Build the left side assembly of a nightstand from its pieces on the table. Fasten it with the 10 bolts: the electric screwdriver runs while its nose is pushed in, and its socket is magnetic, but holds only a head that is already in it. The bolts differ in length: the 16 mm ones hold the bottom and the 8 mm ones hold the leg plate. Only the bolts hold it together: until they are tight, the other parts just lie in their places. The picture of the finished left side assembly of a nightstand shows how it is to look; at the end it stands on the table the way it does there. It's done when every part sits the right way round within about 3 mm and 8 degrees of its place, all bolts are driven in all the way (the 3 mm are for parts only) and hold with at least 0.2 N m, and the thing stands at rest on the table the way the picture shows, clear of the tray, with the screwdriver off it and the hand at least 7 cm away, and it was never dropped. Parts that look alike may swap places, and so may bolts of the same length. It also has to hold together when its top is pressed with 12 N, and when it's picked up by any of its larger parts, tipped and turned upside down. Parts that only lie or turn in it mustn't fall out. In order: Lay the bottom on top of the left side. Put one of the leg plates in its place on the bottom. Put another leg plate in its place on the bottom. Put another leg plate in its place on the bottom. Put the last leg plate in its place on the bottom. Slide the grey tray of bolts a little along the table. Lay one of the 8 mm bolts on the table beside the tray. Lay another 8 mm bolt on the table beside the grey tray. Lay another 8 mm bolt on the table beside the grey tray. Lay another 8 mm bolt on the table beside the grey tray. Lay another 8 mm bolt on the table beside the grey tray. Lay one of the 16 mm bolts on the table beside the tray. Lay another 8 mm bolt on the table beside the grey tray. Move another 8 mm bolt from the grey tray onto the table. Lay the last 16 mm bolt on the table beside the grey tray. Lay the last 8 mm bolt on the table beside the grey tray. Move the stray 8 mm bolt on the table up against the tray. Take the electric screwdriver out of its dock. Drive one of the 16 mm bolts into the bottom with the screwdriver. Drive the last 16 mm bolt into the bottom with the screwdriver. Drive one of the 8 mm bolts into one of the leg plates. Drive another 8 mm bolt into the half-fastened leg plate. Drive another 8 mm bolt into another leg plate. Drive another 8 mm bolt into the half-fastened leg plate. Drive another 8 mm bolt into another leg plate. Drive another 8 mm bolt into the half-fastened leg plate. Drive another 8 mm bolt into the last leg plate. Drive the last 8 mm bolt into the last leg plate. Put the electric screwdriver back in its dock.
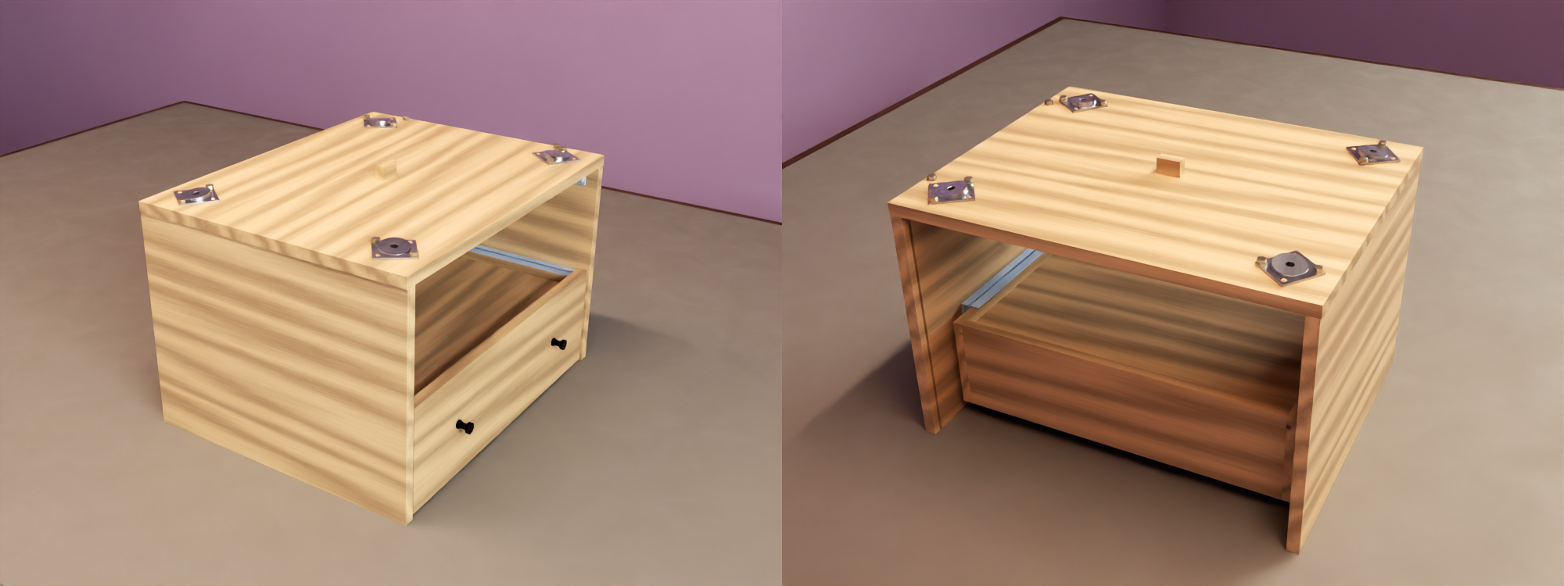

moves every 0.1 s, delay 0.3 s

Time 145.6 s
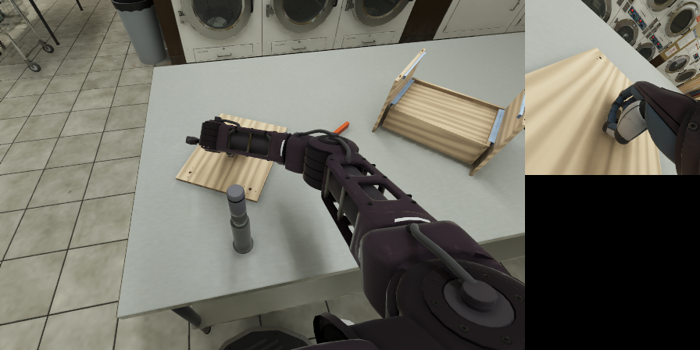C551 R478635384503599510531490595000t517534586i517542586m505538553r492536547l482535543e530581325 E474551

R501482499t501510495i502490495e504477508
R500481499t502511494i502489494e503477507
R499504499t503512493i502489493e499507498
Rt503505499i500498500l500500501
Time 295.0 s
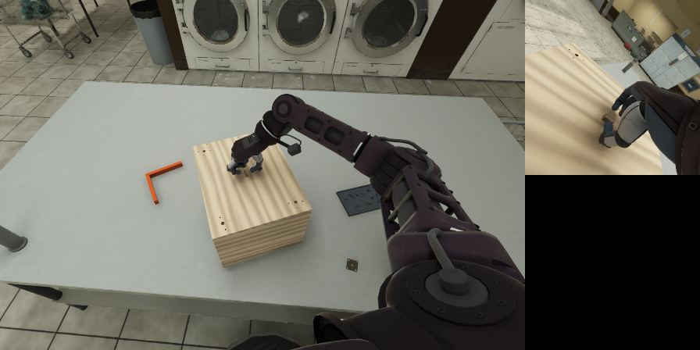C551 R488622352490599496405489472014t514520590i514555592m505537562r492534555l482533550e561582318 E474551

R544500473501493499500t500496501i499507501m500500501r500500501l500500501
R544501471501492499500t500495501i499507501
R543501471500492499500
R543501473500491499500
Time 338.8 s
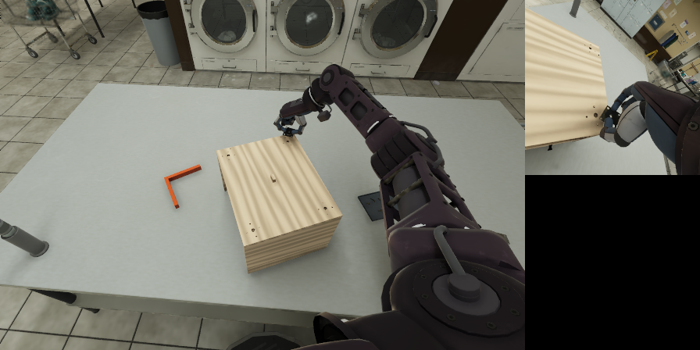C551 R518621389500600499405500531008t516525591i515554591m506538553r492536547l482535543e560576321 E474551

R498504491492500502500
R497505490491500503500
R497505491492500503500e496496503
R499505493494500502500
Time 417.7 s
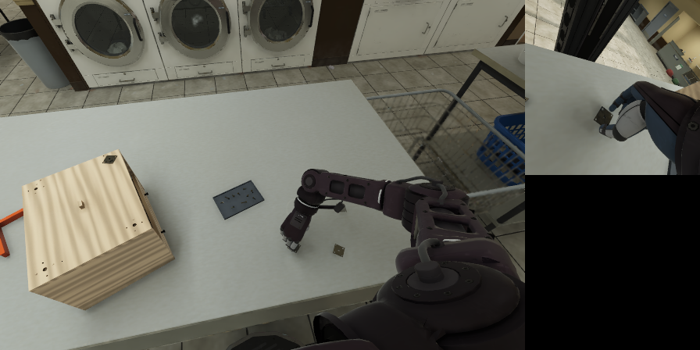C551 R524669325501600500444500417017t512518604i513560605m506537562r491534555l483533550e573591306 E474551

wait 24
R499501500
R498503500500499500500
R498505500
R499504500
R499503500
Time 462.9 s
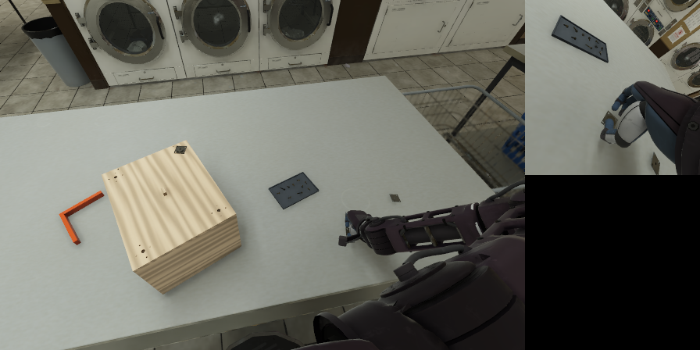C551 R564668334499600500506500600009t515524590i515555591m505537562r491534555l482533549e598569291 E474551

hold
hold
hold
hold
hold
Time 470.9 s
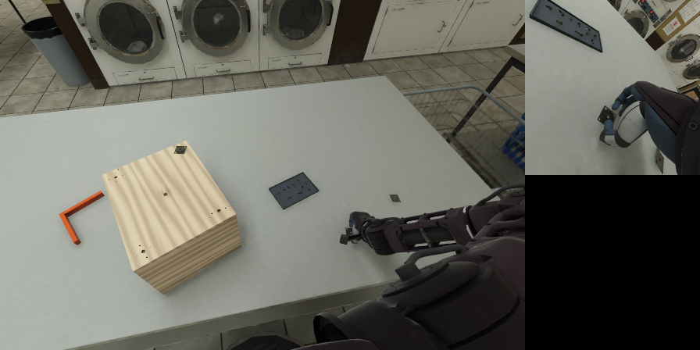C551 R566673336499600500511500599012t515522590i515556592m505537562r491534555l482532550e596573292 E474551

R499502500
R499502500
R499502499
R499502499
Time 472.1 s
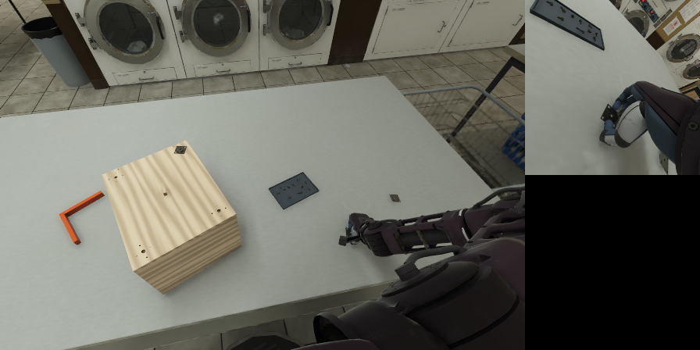C551 R566675336499600500511500599012t514522590i514557591m505536562r491534555l482532550e596575292 E474551

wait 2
R499501499
Rt500501500
R499502500t500504499i500497499m500500499
Rt500507498i501493498m500500497r500500498l501501498
R499502499t501510496i502490496
Rm500500497r500500498
R499502499m500500497r500500498l500500498
Ri501491497r500500498
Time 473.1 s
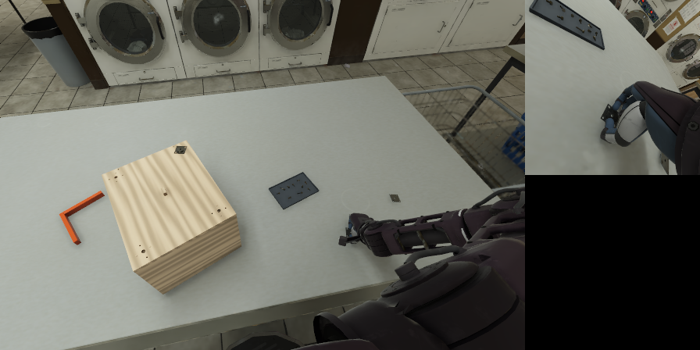C551 R566676336499600500511500599008t514525590i515555590m505536560r491534554l482533549e595575292 E474551

Rm500500497r500500498l500500498
Rr500500498l500500498
R499503499m500500498r500500498
Rm500500498r500501498l500501498
R499502499r500501498
Rm500501498r500501498
Rr500501498l500501499
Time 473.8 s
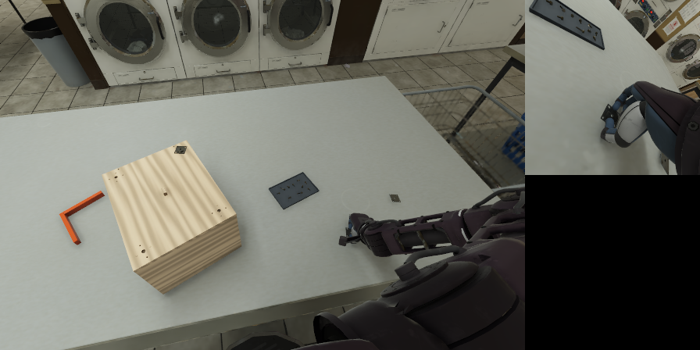C551 R567676336499600501511500599008t515525589i515555590m505537555r491534550l482533545e596575292 E474551

R499503499
Rr500501499
hold
R499502499
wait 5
Re506515477
hold
R500500498t501509497
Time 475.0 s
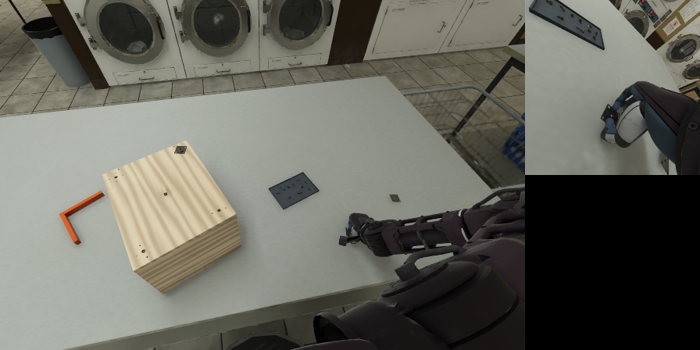C551 R567676336499600500511500599009t515525590i515555590m505538553r492536547l482535543e596575292 E474551

R500497499
R499493500
R499491500t501510496i502490496
R499492499
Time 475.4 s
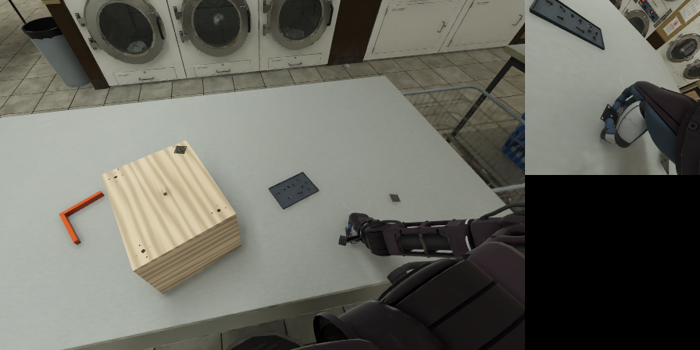C551 R566675336499600500511500599008t515525590i515555591m505538553r492536547l482535543e597578286 E474551

Rt501511496
hold
Rt501511495
hold
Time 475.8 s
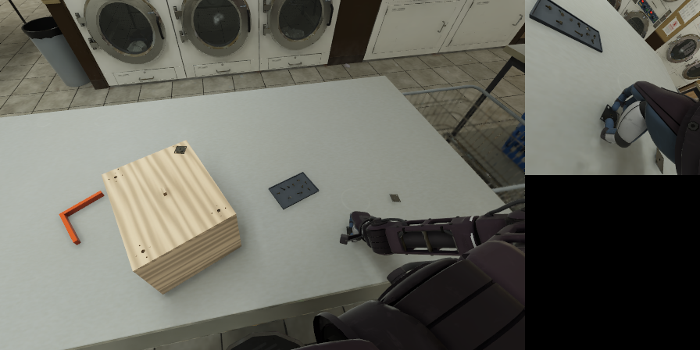C551 R566673336499600500511500599008t515525590i515554591m505538553r492536547l482535543e598576287 E474551

hold
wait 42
Re498496507
Re497493511
Re496493512
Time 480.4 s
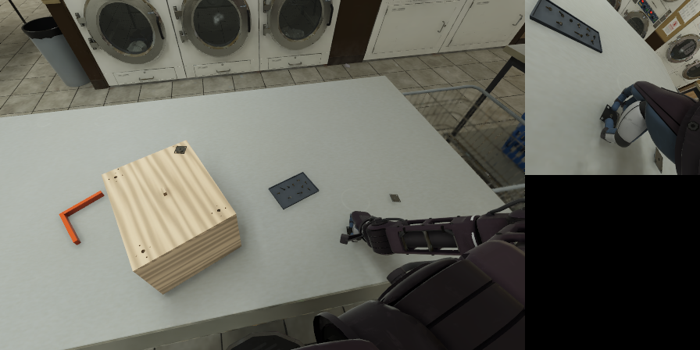C551 R566672336499600500511500599008t515525591i515554591m505538553r492536547l482535543e598575287 E474551

R499499500e496494510
Re496495510
Re497495509
Re497496509
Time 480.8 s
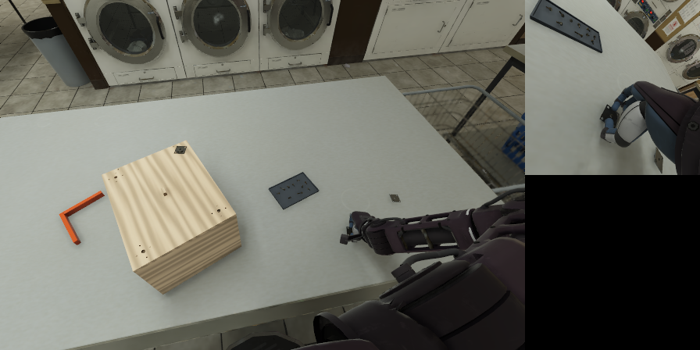C551 R566673335499600500511500599008t515525591i515554591m505538553r492536547l482535543e597574290 E474551

Re496496509
Re496496509
hold
Ri501491496
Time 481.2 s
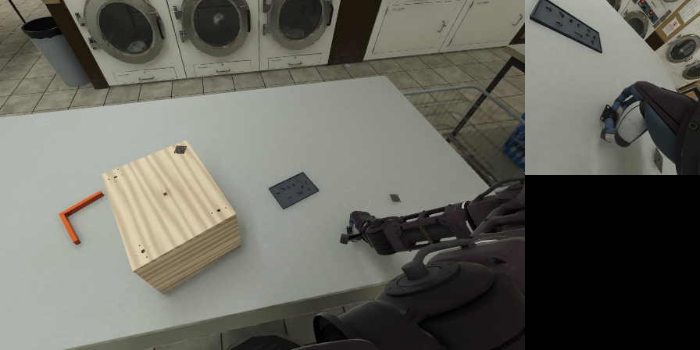C551 R566672336499600500511500599008t515525591i515554591m505538553r492536547l482535543e596571294 E474551

Rt502511495
hold
hold
hold
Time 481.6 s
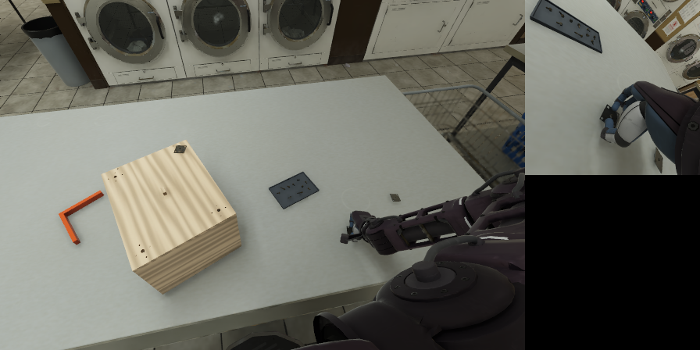C551 R566672335499600500511500599008t515525591i515554591m505538553r492536547l482535543e595570296 E474551

hold
Rt500511495
R492489501500499500500
R482473503500497500500
R474461504499495501500
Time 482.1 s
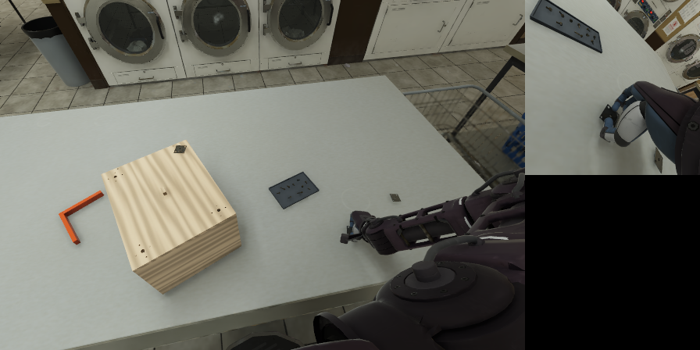C551 R566672335499600500511500599008t516525591i515554592m505538553r492536547l482535543e595570296 E474551

R471458504499494501500
R470458504499494501500
R471459504499495501500
R471459504499495501500
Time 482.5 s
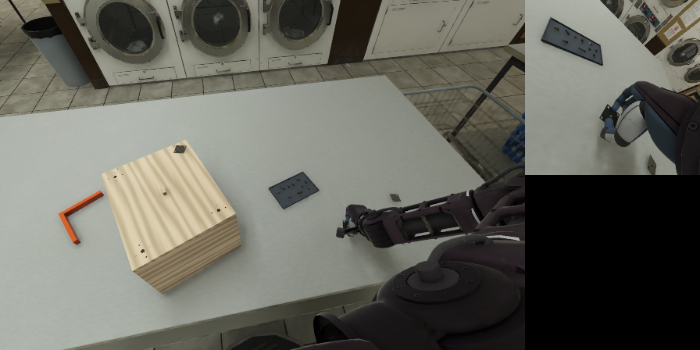C551 R560662336499600500508500600008t515525591i515554592m505538553r492536547l482535543e596564296 E474551

R470457503499494501500
R469457504498494501500i502490495
R470459505498494501500
R469458506499494501500
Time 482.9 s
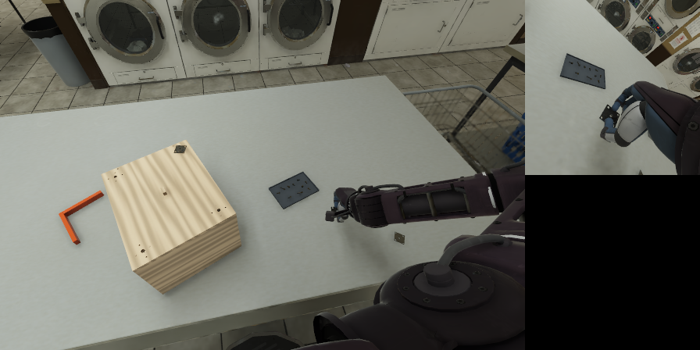C551 R548645338498600498500502600008t515525591i515554592m505538553r492536547l482535543e598558295 E474551

R469458505499495501500
R466463504499494501500
R462471502499492501500e486504518
R458482500499490501500
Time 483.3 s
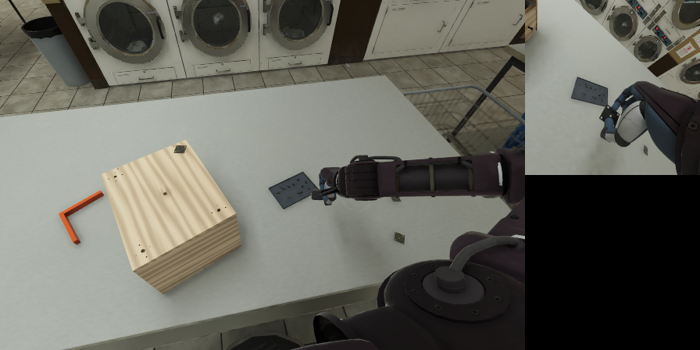C551 R536627340497600496491504600008t515525591i515554592m505538553r492536547l482535543e598555296 E474551

R453492499499488501500
R450499497499486502500e472516528
R449500497499486502500
R449499497499486501500
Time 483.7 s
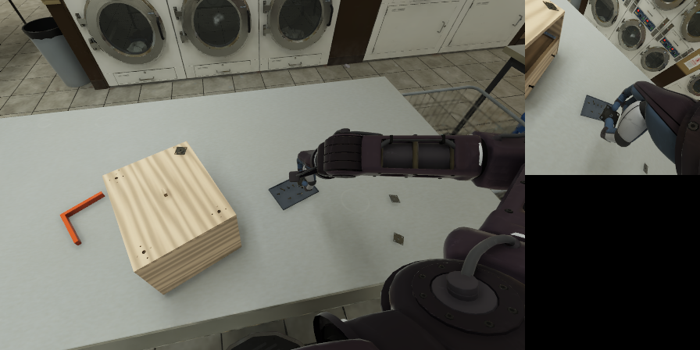C551 R521616341496600494480505598008t515525591i515554592m505538553r492536547l482535543e592559303 E474551

R448499495499486501500
R448499492499485501500
R449498489500484501500
R452499486501482501500
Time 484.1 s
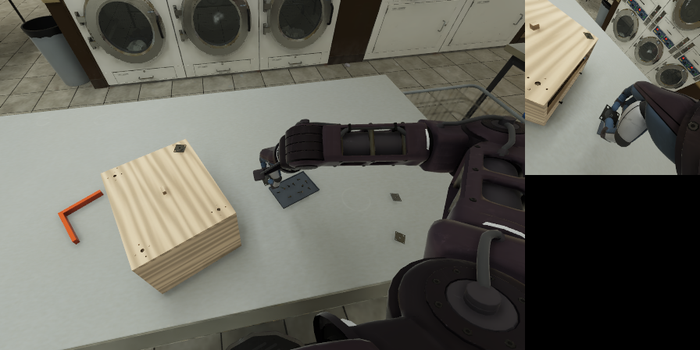C551 R500613340496600492461506592008t515525591i515554592m505538553r492536547l482535543e579563315 E474551

R454500483501481502500
R454501481501481502500
R456500481501481501500t500510495
R458500480501481501500e465502507
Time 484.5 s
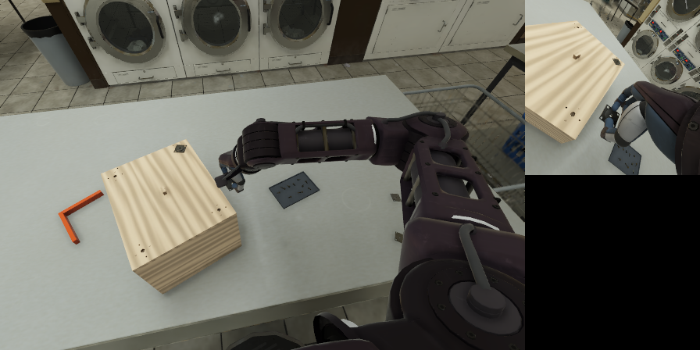C551 R479613335497599490440506580008t515525591i515554592m505538553r492536547l482535543e563568323 E474551

R460501478502481501500
R465503477503481501500
R471506476503482501500
R473505475503482501500
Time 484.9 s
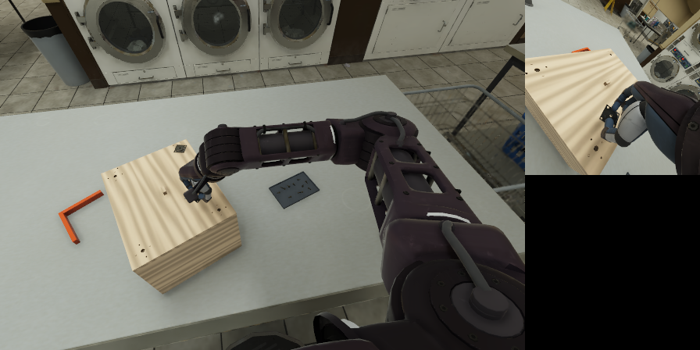C551 R461614328498600491420504560008t515525591i515554592m505538553r492536547l482535543e548571327 E474551

R473504473503481501500
R472504473503481501500
R472505473503482501500t501510495e472499498
R477508478503485500500
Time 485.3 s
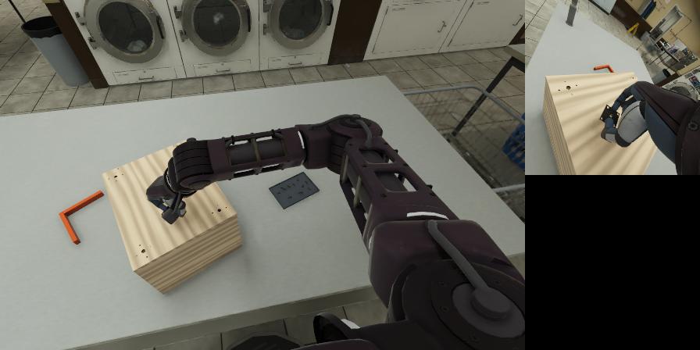C551 R448616318500600494407502536008t514525591i515554592m505538553r492536547l482535543e536573328 E474551

R485511485502490500500
R492510492501494501500
R497504497
hold
